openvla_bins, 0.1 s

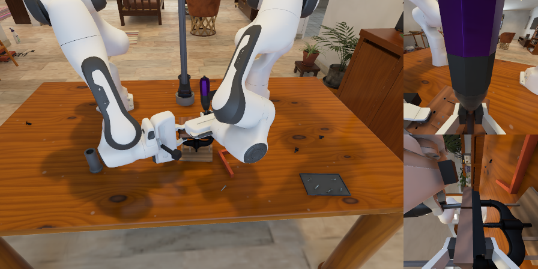R -66 -5 858, 89 -28 37, -1 78 63, 34. L 17 -71 832, -43 -43 79, 90 -30 33, 10. Camera 669, 1 -78 -63

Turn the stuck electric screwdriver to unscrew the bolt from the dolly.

128 128 128 128 128 128 0 128 128 128 128 128 128 0
